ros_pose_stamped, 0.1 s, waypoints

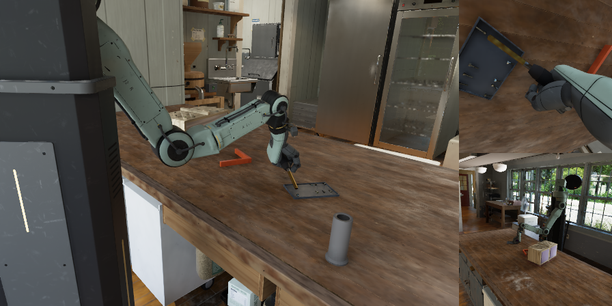R 388 -593 44, 29 -80 -53, 18 59 -79, 0, tips 44 76 123, 27 49 78, 7 48 78, -13 45 71. Base. Camera -622 -312 425, 95 -3 -32, -3 -100 2
pose: {position: {x: 0.3880, y: -0.5926, z: 0.0444}, orientation: {x: 0.012, y: 0.874, z: -0.454, w: 0.174}}
gripper: {position: 0.0000}
thumb: {thumb_x: 0.0442, thumb_y: 0.0760, thumb_z: 0.1233}
index: {index_x: 0.0270, index_y: 0.0489, index_z: 0.0781}
middle: {middle_x: 0.0067, middle_y: 0.0482, middle_z: 0.0777}
ring: {ring_x: -0.0134, ring_y: 0.0452, ring_z: 0.0707}
base: {forward: 0.0000, left: 0.0000, turn_left: 0.000}

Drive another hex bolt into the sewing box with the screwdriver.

pose: {position: {x: 0.3836, y: -0.5924, z: 0.0338}, orientation: {x: 0.010, y: 0.876, z: -0.449, w: 0.174}}
thumb: {thumb_x: 0.0432, thumb_y: 0.0792, thumb_z: 0.1210}
index: {index_x: 0.0270, index_y: 0.0559, index_z: 0.0691}
middle: {middle_x: 0.0070, middle_y: 0.0560, middle_z: 0.0715}
ring: {ring_x: -0.0135, ring_y: 0.0529, ring_z: 0.0659}
